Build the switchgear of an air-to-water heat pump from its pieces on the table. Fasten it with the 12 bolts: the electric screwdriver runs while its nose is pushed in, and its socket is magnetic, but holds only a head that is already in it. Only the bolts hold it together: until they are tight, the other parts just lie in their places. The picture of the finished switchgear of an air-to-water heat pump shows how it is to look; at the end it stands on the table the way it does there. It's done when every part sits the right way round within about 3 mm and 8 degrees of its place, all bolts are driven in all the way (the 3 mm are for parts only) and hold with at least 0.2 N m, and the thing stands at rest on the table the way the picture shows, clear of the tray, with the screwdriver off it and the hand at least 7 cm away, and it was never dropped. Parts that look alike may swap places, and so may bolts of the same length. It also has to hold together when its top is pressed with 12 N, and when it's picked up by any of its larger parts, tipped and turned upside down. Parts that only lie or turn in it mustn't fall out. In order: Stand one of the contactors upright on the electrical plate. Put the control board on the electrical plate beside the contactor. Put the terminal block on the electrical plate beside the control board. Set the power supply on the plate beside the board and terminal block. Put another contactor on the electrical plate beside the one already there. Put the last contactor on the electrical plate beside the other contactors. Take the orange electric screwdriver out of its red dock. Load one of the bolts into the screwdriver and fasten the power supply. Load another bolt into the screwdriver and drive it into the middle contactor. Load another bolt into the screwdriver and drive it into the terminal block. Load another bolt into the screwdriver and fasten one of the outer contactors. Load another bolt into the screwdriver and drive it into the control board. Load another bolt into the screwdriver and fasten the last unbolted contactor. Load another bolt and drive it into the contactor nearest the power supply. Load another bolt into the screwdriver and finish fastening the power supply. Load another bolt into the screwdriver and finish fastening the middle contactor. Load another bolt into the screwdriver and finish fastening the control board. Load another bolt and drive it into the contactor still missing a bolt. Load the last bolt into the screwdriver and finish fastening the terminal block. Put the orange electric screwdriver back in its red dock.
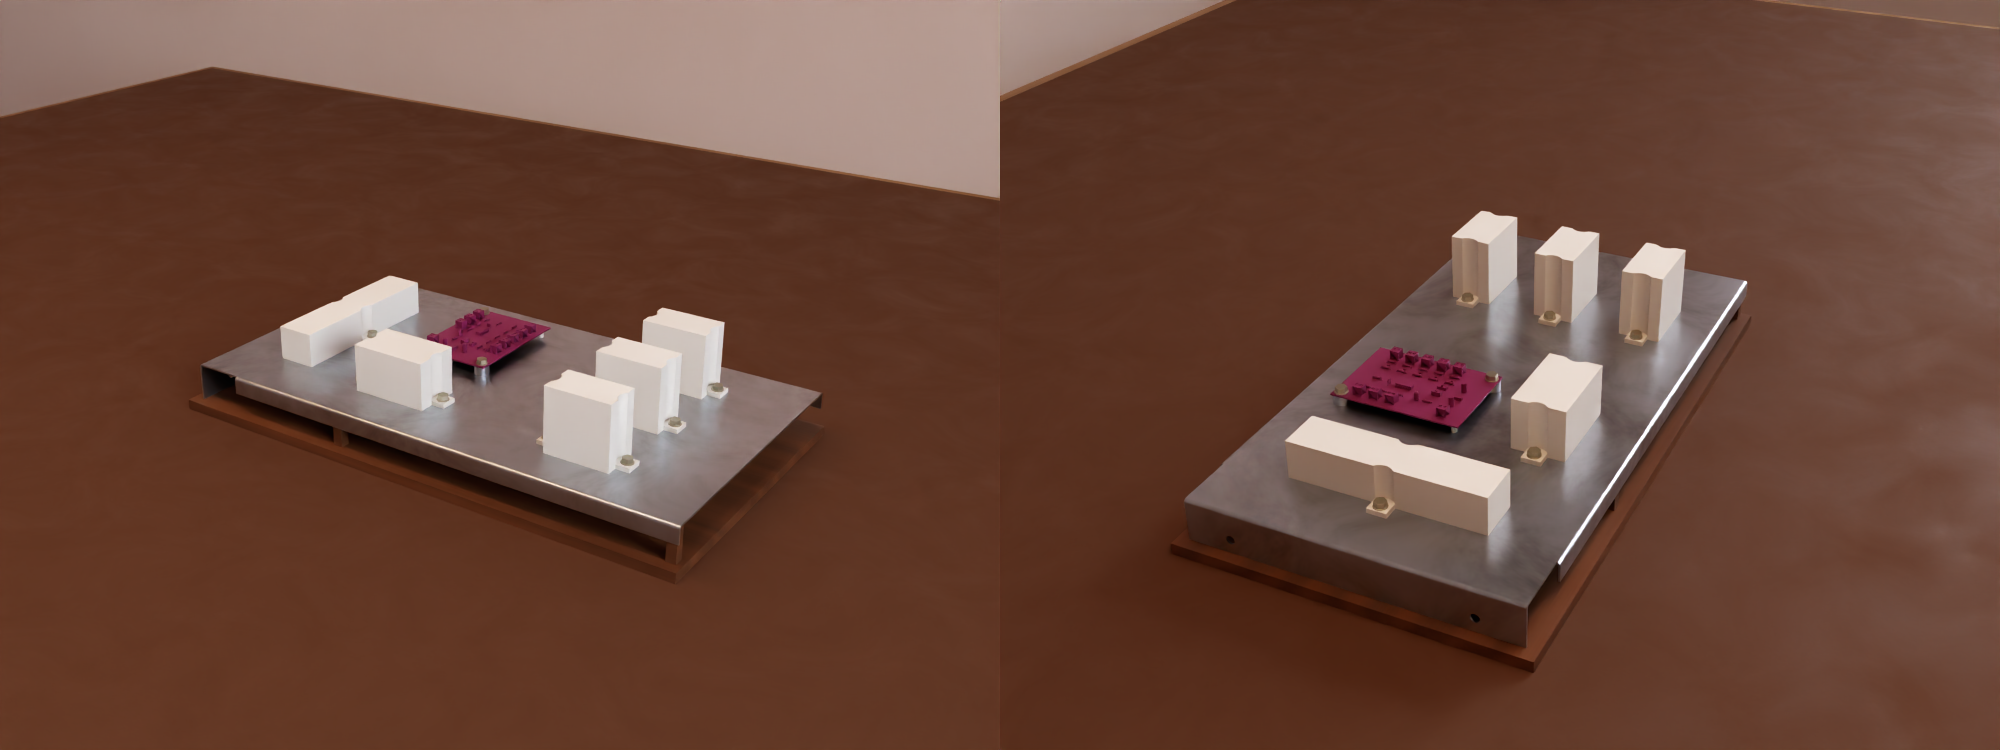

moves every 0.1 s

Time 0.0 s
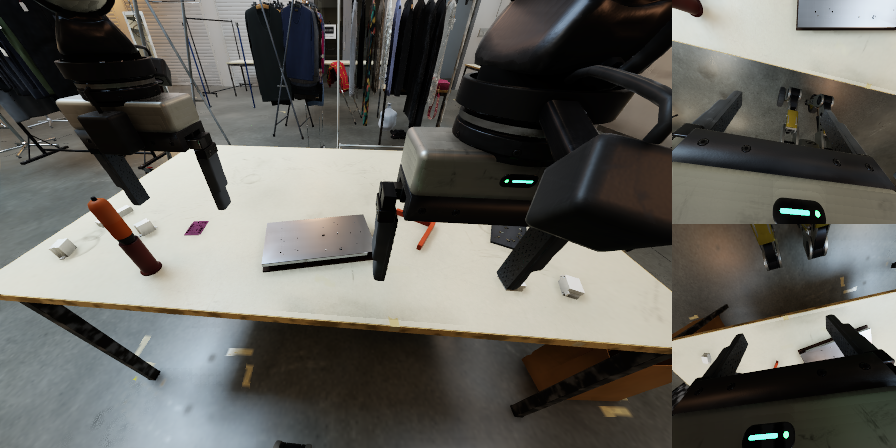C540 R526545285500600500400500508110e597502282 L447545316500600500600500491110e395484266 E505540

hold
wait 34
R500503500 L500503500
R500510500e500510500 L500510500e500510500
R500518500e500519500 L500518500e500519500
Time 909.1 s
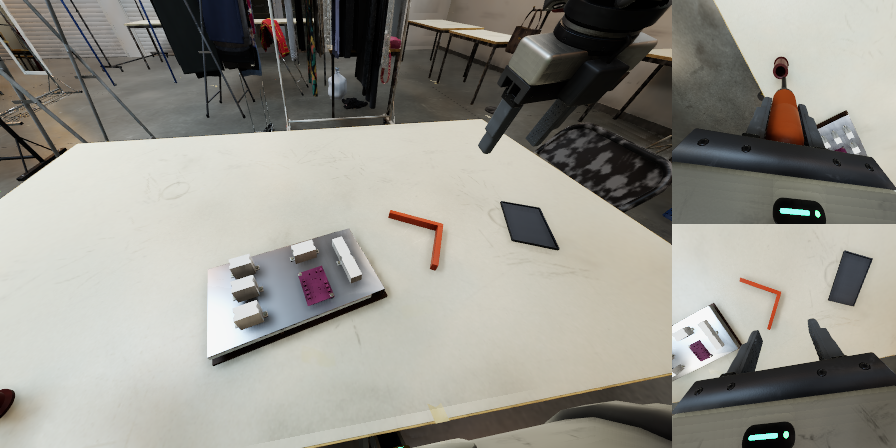C546 R565540331505597523599491514065e616519283 L380538260500600500545500590034e381510193 E492546

L488498494e509488490
L496499498
Le503495499
hold
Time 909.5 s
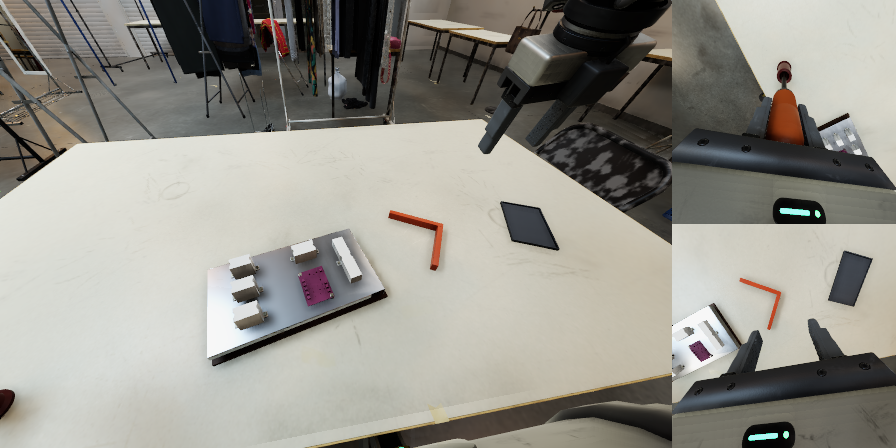C546 R565540331505597523599491514065e616519283 L377538259500600500545500590034e384506191 E492546

hold
hold
hold
L500499500
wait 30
L500502500
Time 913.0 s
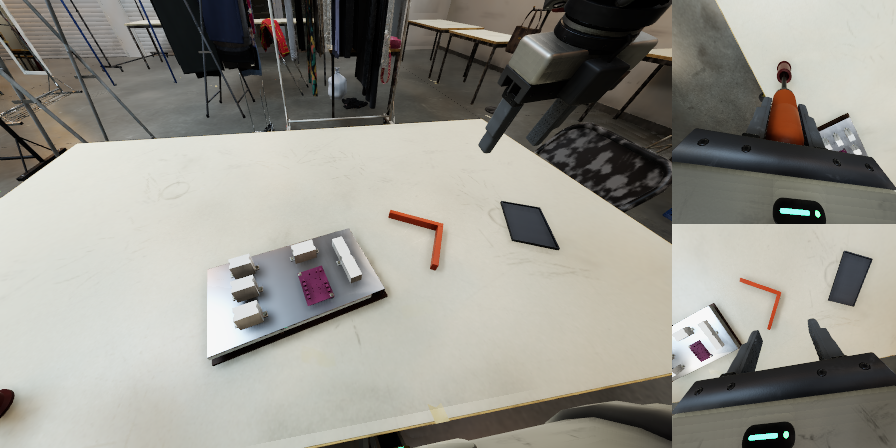C546 R565540331505597523599491514065e616519283 L377538259500600500544500590034e384505191 E492546

L500505499e505494496
L501510499e508490494
L501515499
L501521500
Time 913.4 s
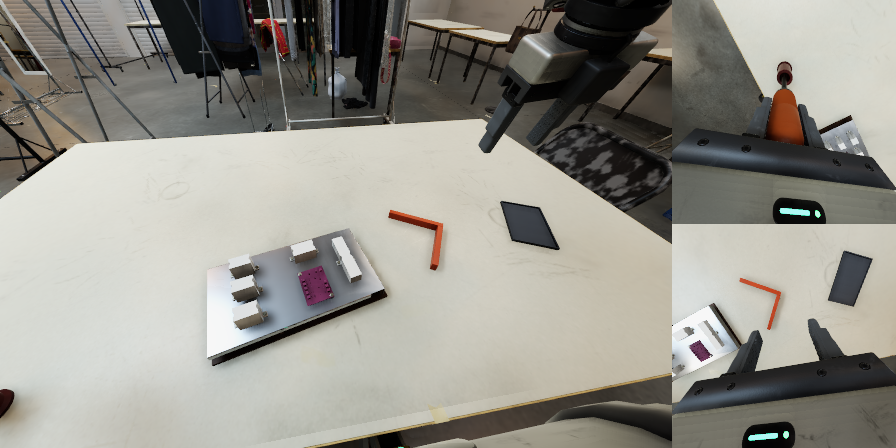C546 R565540331505597523599491514065e616519283 L378544259500600500545500590034e386503189 E492546

L500525500
L500528500
L500529500
L501529500
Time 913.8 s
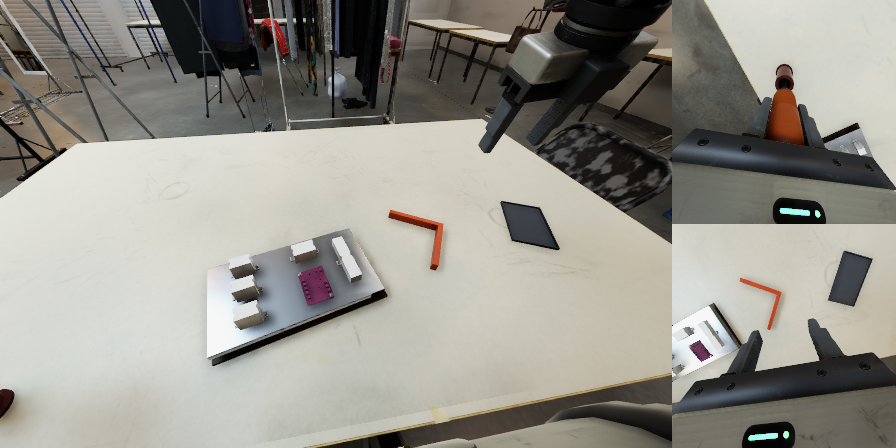C546 R565540331505597523599491514065e616519283 L378557259500600500545500589034e386505187 E492546

L501527500
L501520500
L501512500
L500505500
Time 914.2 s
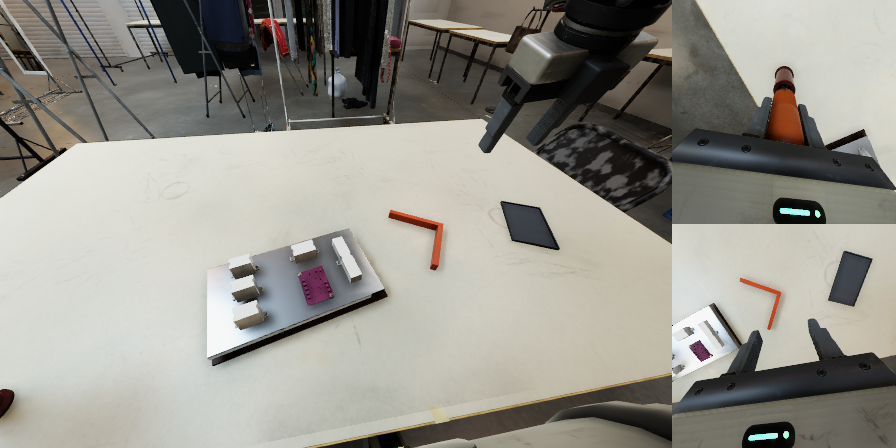C546 R565540331505597523599491514065e616519283 L378565259500600500545500589034e386506187 E492546

hold
hold
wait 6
L500500500
L499501500
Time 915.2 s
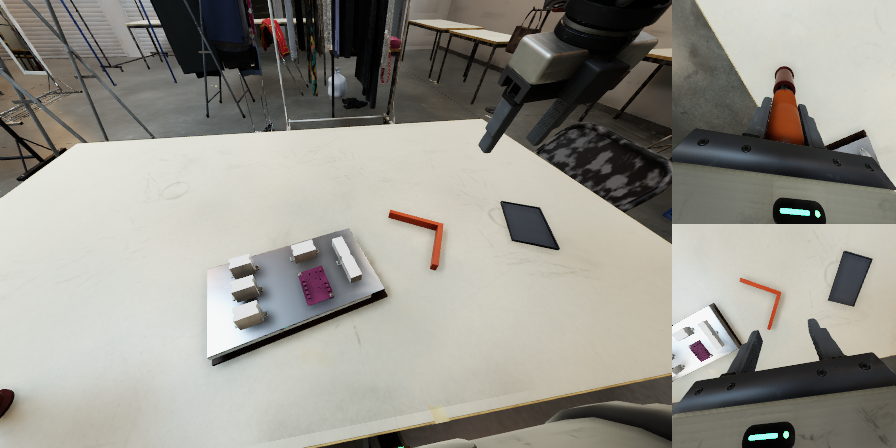C546 R565540331505597523599491514065e616519283 L378565259500600500545500589034e386506187 E492546

L499502500
L500503500
L501504500
L501503500
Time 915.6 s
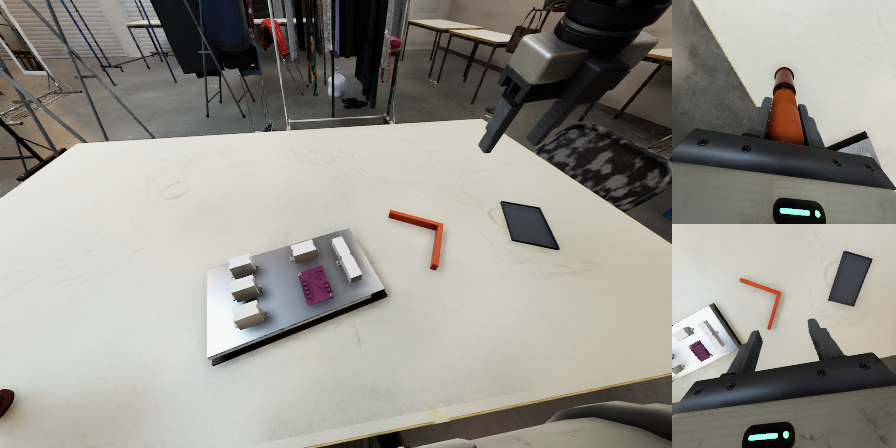C546 R565540331505597523599491514065e616519283 L378567259500600500545500589034e386506187 E492546

L500503500
L500503500
L500503500
L500502499
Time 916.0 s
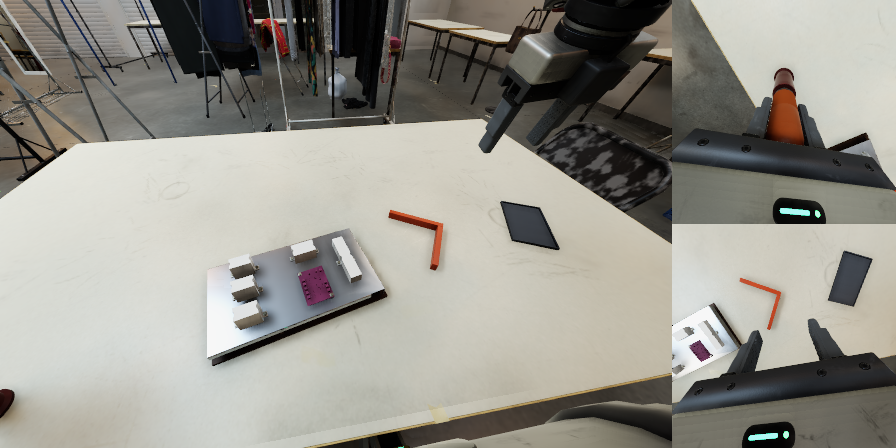C546 R565540331505597523599491514065e616519283 L377568259500600500545500589034e385506187 E492546

L500499500500500500500
hold
hold
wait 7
L500500499500500500531
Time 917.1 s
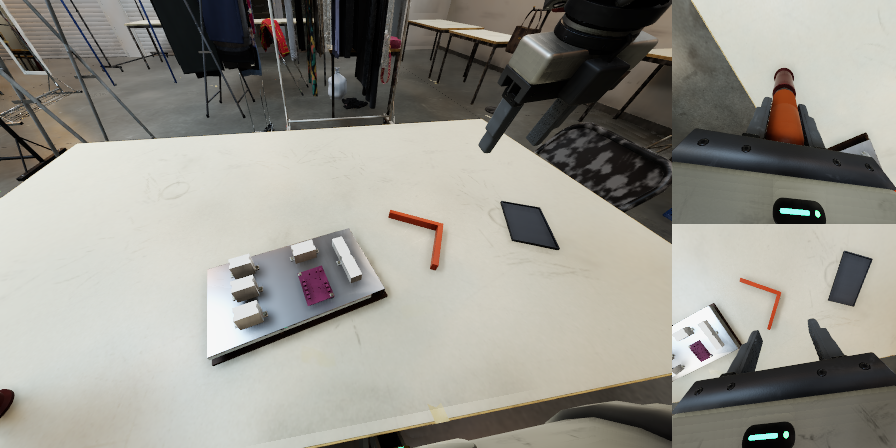C546 R565540331505597523599491514065e616519283 L378568259500600500545500589034e386506187 E492546

hold
hold
hold
hold
hold
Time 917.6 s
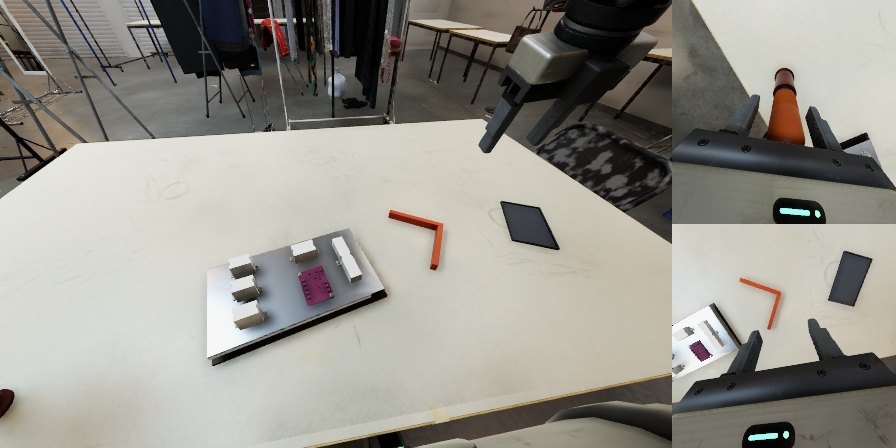C546 R565540331505597523599491514065e616519283 L378568259500600500545500589065e386506187 E492546

L500496500
L500489500
L500478500
L500465500
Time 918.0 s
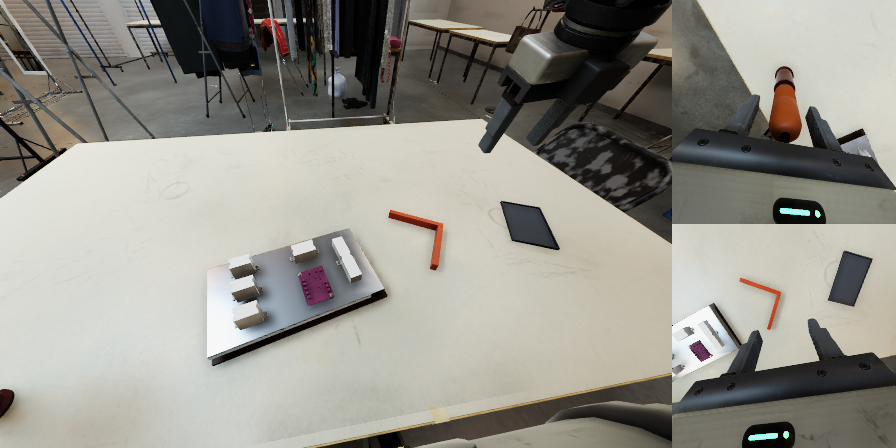C546 R565540331505597523599491514065e616519283 L378561259500600500545500589065e386506187 E492546

L500458500
L501456500
L501462500
L500473500e503486505
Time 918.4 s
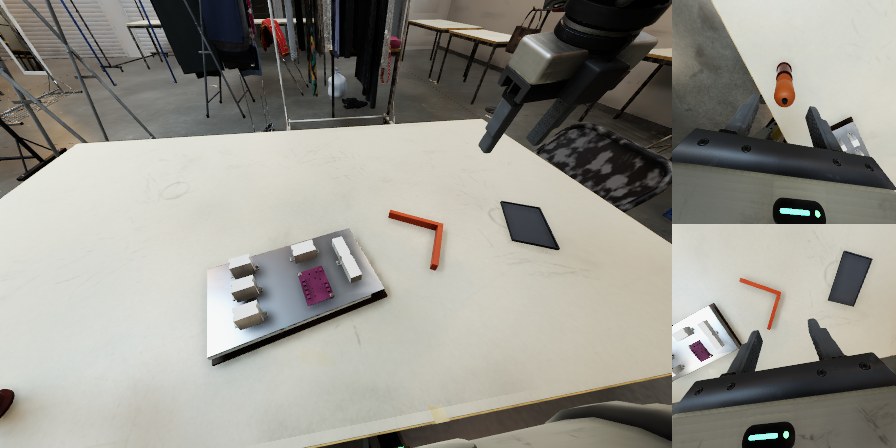C546 R565540331505597523599491514065e616519283 L378543258500600501545500589065e386504188 E492546

L500485501e506484503
L500494501
hold
hold
